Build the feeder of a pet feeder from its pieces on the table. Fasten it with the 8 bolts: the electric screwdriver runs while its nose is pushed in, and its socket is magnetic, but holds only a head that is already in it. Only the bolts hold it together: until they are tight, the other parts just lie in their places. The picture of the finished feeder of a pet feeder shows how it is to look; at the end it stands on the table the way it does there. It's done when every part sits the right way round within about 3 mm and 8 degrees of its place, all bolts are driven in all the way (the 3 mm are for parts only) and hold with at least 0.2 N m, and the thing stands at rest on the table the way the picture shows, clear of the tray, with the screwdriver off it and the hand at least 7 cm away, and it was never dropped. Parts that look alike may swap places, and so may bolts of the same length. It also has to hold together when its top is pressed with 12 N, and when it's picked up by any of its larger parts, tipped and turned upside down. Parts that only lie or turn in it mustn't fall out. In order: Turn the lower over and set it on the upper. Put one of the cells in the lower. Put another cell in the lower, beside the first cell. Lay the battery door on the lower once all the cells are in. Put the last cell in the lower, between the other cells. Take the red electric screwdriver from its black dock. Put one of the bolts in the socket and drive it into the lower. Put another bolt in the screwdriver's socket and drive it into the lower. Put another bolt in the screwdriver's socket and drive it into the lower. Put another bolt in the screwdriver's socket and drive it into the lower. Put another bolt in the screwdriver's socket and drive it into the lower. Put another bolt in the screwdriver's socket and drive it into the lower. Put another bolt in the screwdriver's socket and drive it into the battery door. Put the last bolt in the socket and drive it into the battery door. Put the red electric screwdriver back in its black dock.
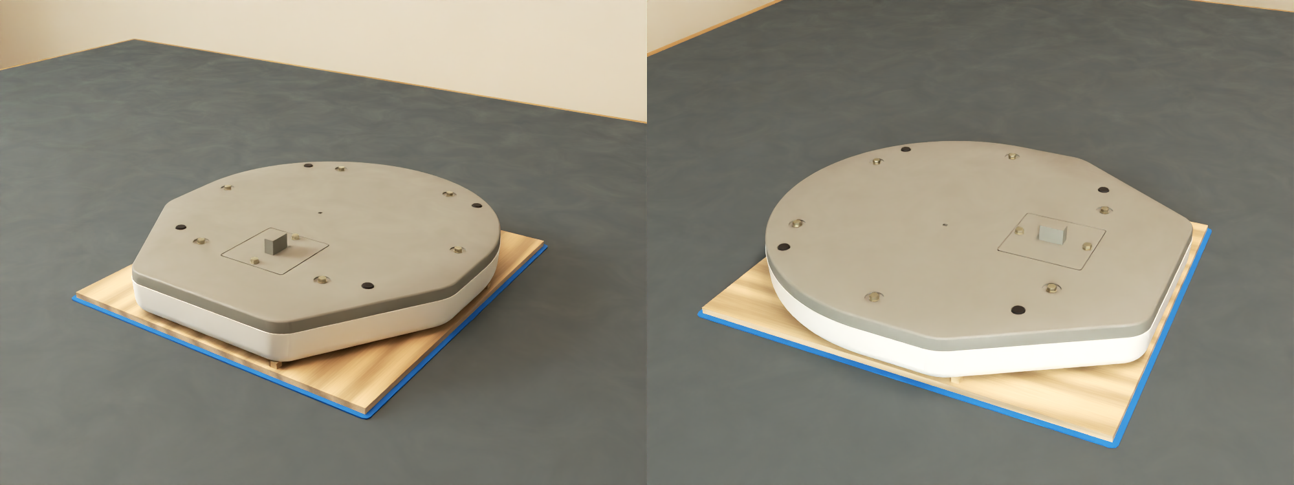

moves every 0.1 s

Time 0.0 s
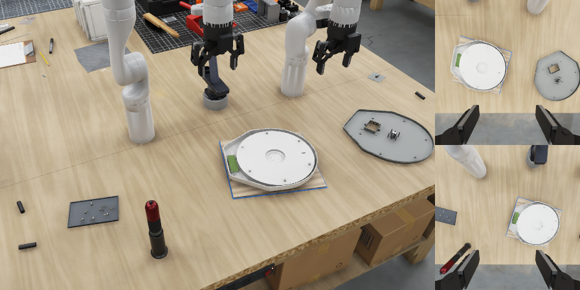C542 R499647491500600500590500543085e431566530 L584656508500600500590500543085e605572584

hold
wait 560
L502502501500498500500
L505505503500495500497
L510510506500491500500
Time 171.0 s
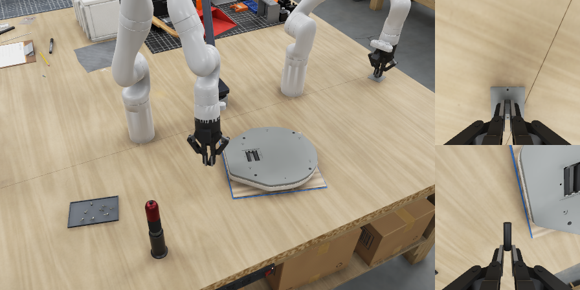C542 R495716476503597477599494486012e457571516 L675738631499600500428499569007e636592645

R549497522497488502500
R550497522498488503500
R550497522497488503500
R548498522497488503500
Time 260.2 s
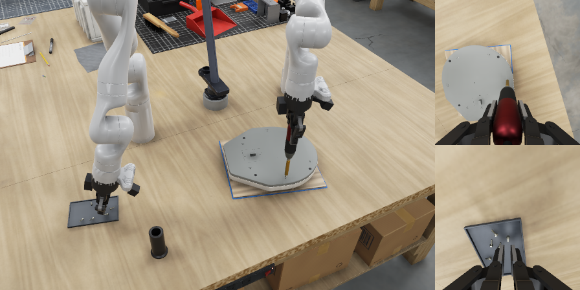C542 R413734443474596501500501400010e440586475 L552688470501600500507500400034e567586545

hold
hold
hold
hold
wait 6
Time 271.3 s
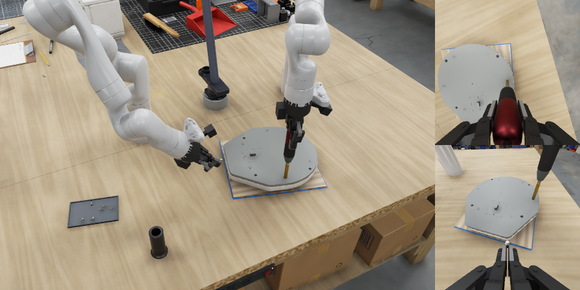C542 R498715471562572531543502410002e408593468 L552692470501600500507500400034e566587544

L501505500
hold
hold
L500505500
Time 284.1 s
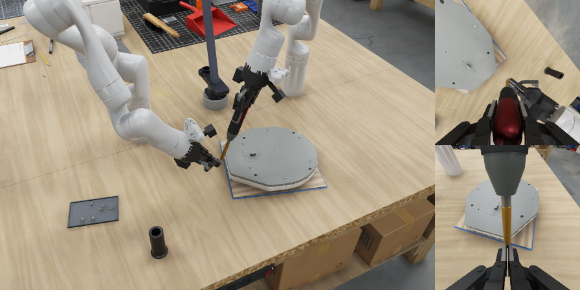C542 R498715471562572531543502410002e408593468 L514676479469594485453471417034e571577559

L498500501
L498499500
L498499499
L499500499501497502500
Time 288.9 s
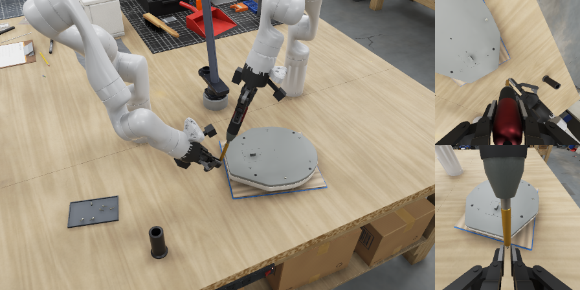C542 R498714471562572531543502410010e408593468 L514676479469594484472475408034e569577560

hold
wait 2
R499499499
R495495498
R489489494 L501497501
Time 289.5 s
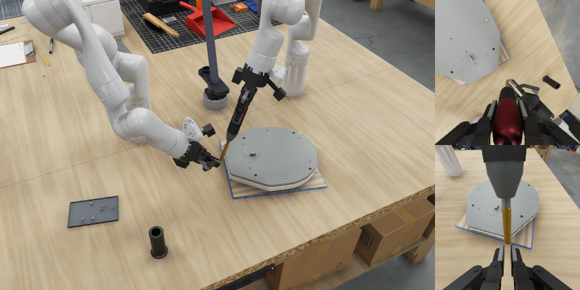C542 R496713471562572531543502410010e408592469 L514676479469594484472475408034e569577560

R479483490501501502500 L503493502
R471481488503503504500 L507490508501500499500
R466486488507506508500 L513494519502500497500
R464493491509508512500 L518499530503500495500
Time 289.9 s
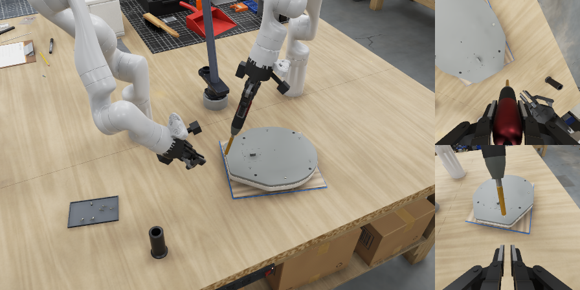C542 R484706466558575531536511407010e406586478 L518674484472595486471478407034e570575564

R466500493510509513500 L522503539503500493500
R468505496510510513500 L525504543504500491500
R468508496509510514500 L525506545504500491500
R469507496508510515500 L525505545505500491500
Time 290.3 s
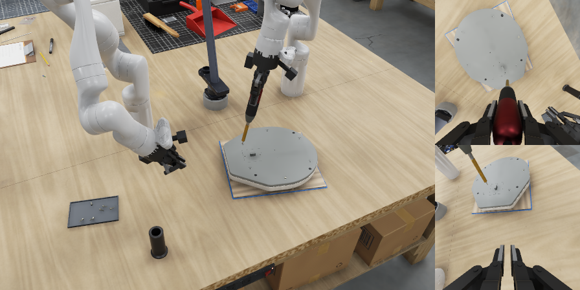C542 R470708464548581534518528406010e410583482 L528676502483598490469486406034e572571576

R469507495508510515500 L525506545505500491500
R470507495508511515500 L526506544505500491500
R470508494507511514500 L526506544504500492500
R470508496506511514500 L524509541504500492500
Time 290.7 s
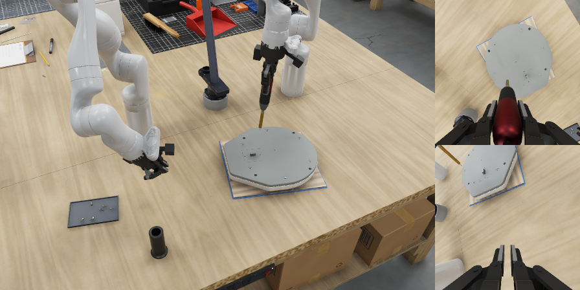C542 R457711462537585536496540409010e414582481 L539679521496600496468495405034e574568587

R469507495506511515500 L518517532504500494500
R470506495505511515500 L511522521503500496500
R470507495505511515500 L505519510
R469508495504512515500 L501512504
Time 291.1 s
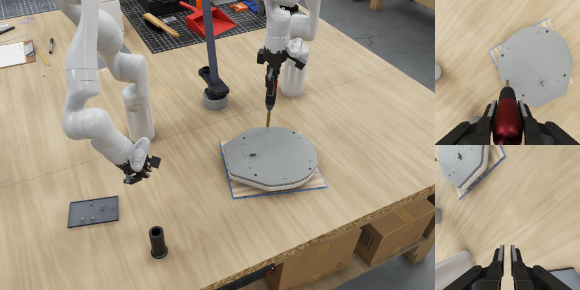C542 R444714460525589538472544415010e417582480 L543687528500600499468499405034e574567590

R469509495504512515500
R470508496503512515500
R470508496503512515500
R469507496502512515500
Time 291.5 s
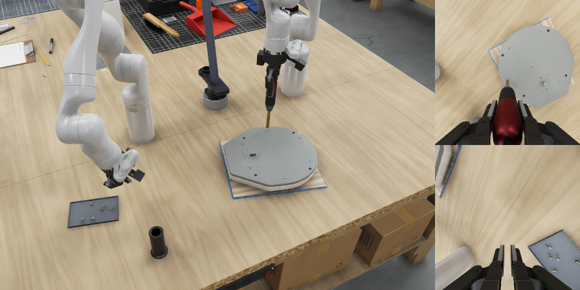C542 R431717458513591539448540424010e420583478 L543688528501600499468499405034e574567589

R469507496501512515500
R470506496501512515500
R470506496501512515500
R470506496500512515500
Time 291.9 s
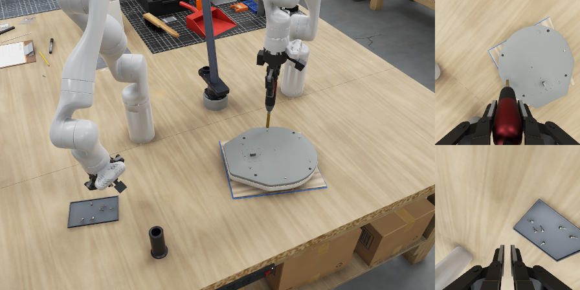C542 R418720457501592540428528436010e424585475 L543688528500600499468499405034e574567589

R470506495499512515500
R470507495498512515500
R471509496498511515500
R474514497498511514500
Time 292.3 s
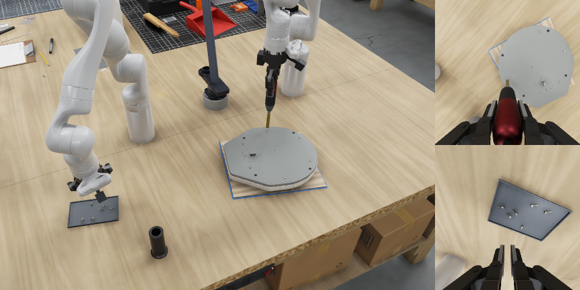C542 R406723455488591539414510450010e428587471 L543688528500600499468499405034e574567589

R479522497498509511500
R485526498498506508500
R493523500
R498515500
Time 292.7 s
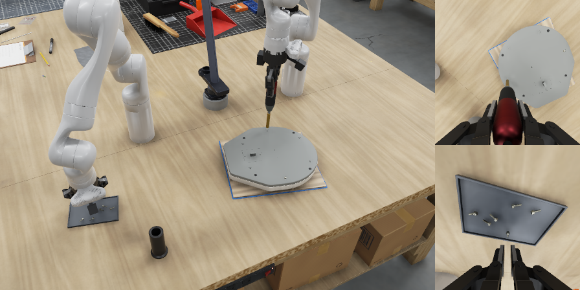C542 R400733454483591538410501457010e430594464 L543688528500600499468499405034e574567589

L500499500500500499500
R500502500
R500500500500500500500
hold
hold
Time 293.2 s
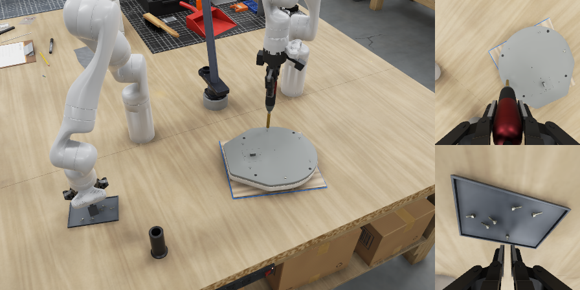C542 R400734455482591538410501456010e430595463 L543688528501600499468500405034e574567589

hold
hold
hold
hold
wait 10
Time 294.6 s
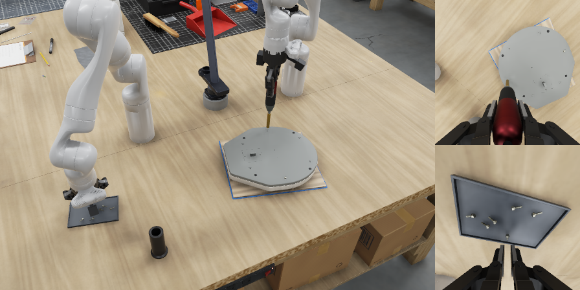C542 R400734455483591538410501456010e430595463 L543688528501600499468500405034e574567589

hold
hold
hold
hold
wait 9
